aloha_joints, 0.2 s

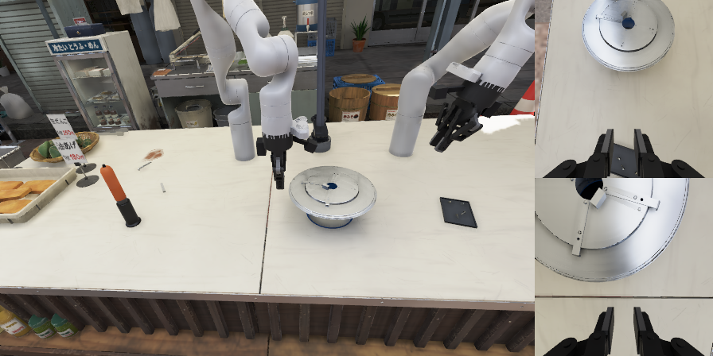R joints 4 30 -28 99 17 55 51, 467 -152 165, 0 0 -100, 100 1 0, 22. L joints -56 41 -86 104 25 64 55, 434 253 251, 0 -35 -94, -100 0 0, 23. Camera 1041 -111 574, -81 -11 -58, -8 99 -8
[-0.977, 0.717, -1.499, 1.815, 0.443, 1.124, 0.963, 0.26, 0.076, 0.529, -0.494, 1.723, 0.297, 0.965, 0.895, 0.26]

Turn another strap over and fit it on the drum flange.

[-0.976, 0.716, -1.499, 1.815, 0.443, 1.124, 0.963, 0.26, 0.045, 0.471, -0.411, 1.810, 0.227, 0.910, 0.676, 0.26]
